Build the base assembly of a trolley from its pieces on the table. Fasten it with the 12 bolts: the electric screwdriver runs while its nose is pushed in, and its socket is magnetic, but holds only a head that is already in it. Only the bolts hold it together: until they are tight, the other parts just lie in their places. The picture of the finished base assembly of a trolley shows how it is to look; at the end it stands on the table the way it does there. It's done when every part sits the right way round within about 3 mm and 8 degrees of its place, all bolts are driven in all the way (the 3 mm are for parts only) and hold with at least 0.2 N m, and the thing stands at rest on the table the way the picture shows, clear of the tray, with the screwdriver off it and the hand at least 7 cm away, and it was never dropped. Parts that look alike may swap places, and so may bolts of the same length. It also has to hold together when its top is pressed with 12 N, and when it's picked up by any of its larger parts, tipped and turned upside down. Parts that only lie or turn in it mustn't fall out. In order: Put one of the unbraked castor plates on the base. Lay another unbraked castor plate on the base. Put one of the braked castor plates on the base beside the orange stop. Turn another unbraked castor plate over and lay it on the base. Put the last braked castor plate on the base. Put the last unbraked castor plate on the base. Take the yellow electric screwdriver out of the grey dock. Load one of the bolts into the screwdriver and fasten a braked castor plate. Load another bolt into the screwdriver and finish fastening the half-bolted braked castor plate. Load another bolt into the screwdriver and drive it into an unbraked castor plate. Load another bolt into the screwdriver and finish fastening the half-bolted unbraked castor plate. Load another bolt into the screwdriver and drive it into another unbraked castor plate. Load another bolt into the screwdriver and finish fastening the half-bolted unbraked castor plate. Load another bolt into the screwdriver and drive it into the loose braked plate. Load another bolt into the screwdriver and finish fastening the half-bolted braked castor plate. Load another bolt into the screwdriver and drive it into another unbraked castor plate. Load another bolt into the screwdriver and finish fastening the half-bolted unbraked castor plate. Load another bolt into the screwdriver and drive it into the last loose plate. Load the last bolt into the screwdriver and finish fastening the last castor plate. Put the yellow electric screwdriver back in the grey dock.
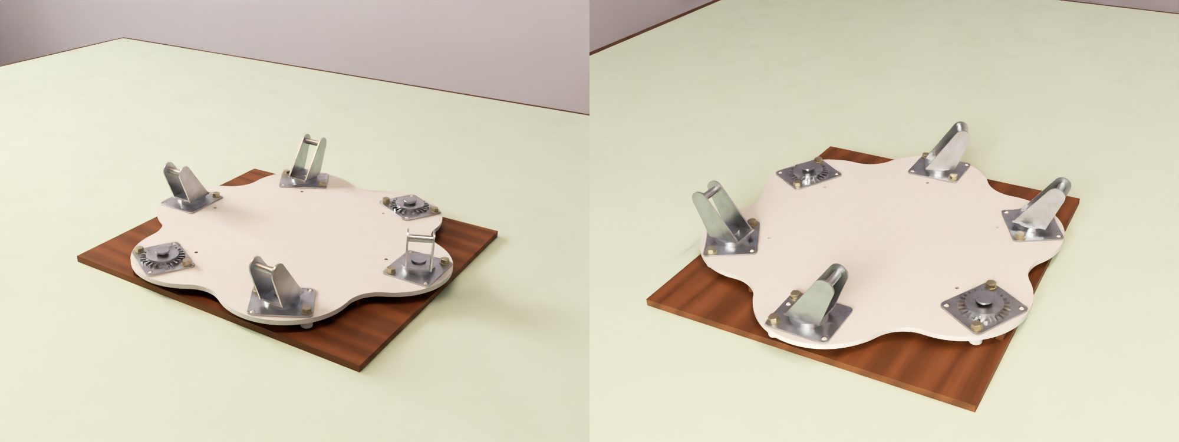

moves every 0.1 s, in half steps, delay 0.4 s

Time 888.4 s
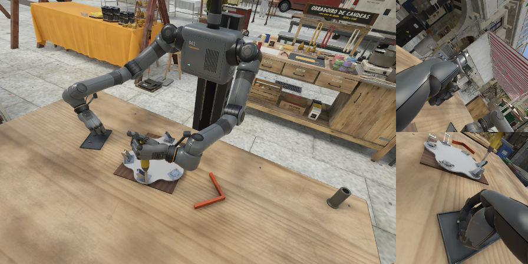C539 R395670440513599508569497428000t517540607i524553609m506544569r487541561e421615521 L455615381425488565564513576000t569406579i524463569m506465567r488468564e558625441

R512458495509510497500i500496497 L503488497e515498492
R528452490523522492500t501503499i500495497m500500499r500500499 L502474499
R543458488533532487500 L502448499e514494488
R552468489537538482500t501504498i500494496m500500498r500501498 L501422502
R551478490536540478500t501505498i500493496m500501498r500501498 L500420521498504499500
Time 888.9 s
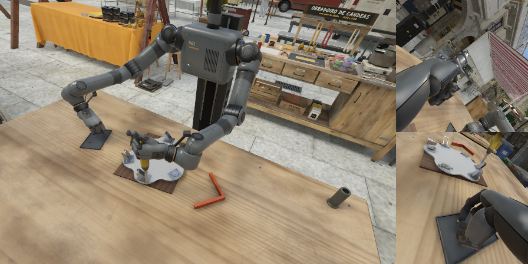C539 R396665439514599510568498427000t518540607i525554608m506544569r487541561e420615522 L455614381425487565564512576000t569406579i524464568m506465567r488468564e559624441

R552484489535540473500t501506497i499492495m500501498r500501498 L499430550498512499500m500497494
R551490490532538470500m500501498 L498446577500520500500
R552490493530538469500m500500498r500500498 L500460590500524500500
R552490493528540469500t501504499i499494496r500500499 L500468596500524500500
R552490493525540466500t501502499i500496497m500499501r500500501 L501472599498524499500e516508509
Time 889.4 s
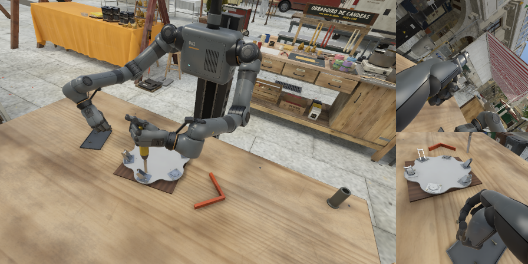C539 R409656437536588532542515411000t518540607i525553609m506544566r487542559e421615520 L456598384427486567565513575000t569406579i524464568m506465567r488468563e563623438

R550492494522540463500m500499502r500499502 L499472598498526499500
R551494497519540460500m500500503r500499503 L500476596500526500500
R551494497517540459500 L500476596500526500500
R551492497512540460500t501502500m500500502 L499476598498526499500
R551492497508540459500r500500501 L498478589498524499500
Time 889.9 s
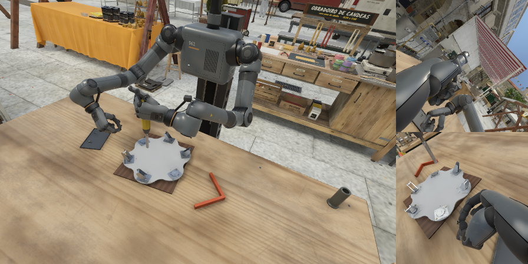C539 R424652434572561532515532406000t517540607i524553609m506544565r487542558e426620520 L456588410443486581580512559000t569406579i524464568m506465567r488468563e568626441

R553494497505540457500 L499482577498520499500
R555494498502538459500 L499486558498514499500
R555492498500536460500 L500488540498510499500
R554490495498532466500 L502492521498506501500
R547486496497524474500e558516535 L501496509
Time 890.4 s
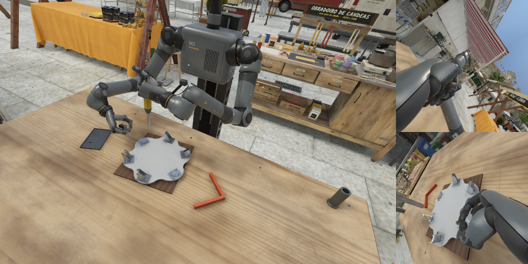C539 R439649432597525505494543410000t517540607i524553608m506544568r487541560e438630529 L456582436463485592592512539000t569406579i524464568m506465567r488468563e568628443

R544482494497516482500e530506532
R542480494497508489500
R536480492497504495500e513500512
R530482492
R518488495
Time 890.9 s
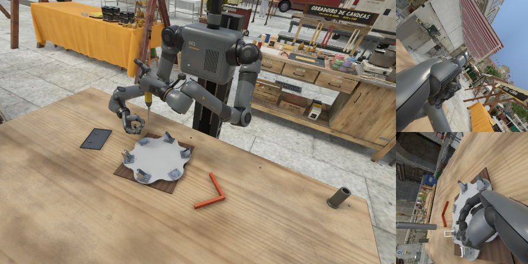C539 R453645430597494476482546413000t517540607i524553608m506544568r487542561e458638540 L457580444469486594594512532000t569406579i524464568m506465567r488468563e568628444

R509494499
hold
hold
hold
hold
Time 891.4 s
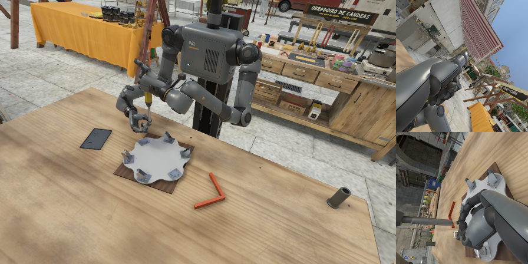C539 R461640428596490474481545413000t517540607i524553608m506544568r487542561e461639544 L457580444469486594594512532000t569406579i524464568m506465567r488468563e568628444

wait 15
R500496500502496501500
R500492500502494501500
R502490501501492498500
R502492501501494498500
R500496500
hold
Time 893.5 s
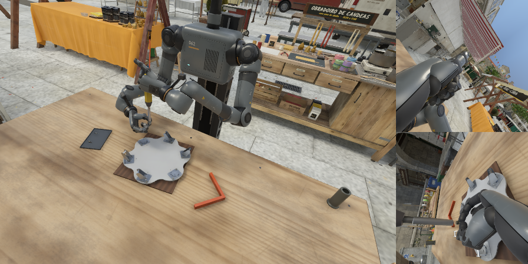C539 R461640428596491475482546413000t517540607i524553608m506544568r487542561e460638544 L456580444469486594594512533000t569406579i524464568m506465567r488468563e568628444

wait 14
R502498501
R501496502498498501500
R501496502
R500496500
R500496500
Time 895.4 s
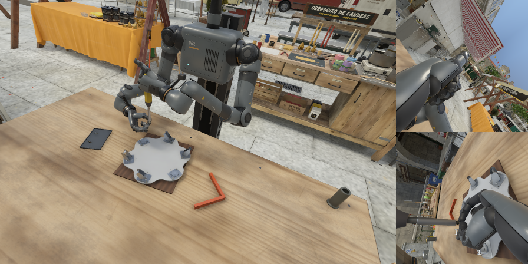C539 R461639428597490478485546413000t517540607i524553608m506544568r487542561e459638542 L456580444469486594594512532000t569406579i524464568m506465567r488468563e568628444

R499496502
R497498503
hold
R498498501 Li500499495
R496498501
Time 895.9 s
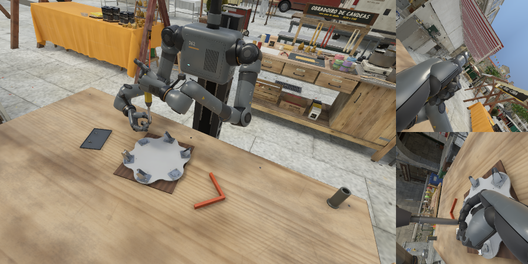C539 R461638429597490479486545412000t517540607i524553608m506544568r487542561e458638542 L456580444469486594594512533000t569406579i524464568m506465567r488468563e568628444

hold
R498500501
R500500500
R502500499
R505498497
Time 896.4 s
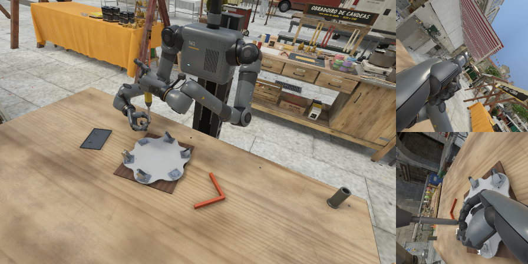C539 R460638429597490479486545412000t517540607i524553608m506544568r487542561e458638542 L456580444469486594594512532000t569406579i524464568m506465567r488468563e568628444

R507498498 Lm500497494
R507500498
R504500499 Lr500497494
hold
R498498501t502503499
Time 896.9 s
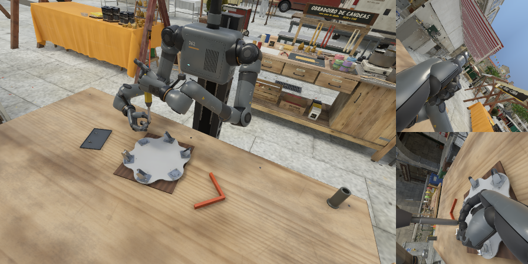C539 R461638429597490479486545412000t517540607i524553608m506544568r487542561e458638542 L456580444469486594594512533000t569406579i524464568m506465567r488468563e568628444

R497498503
R497498503500498500500
R499498502500492500500
R501498498500486500500
R499500498500484500500
